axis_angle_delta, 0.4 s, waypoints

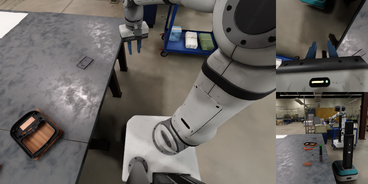R 421 187 281, 0 0 -100, -32 95 0, 31. Base. Camera -11 153 658, 48 2 -88, 4 -100 0

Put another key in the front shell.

position: 0.0 0.1 0.1; rotation: 0.27 -0.91 -0.32 0.1
base: -9.1 0.0 0.0
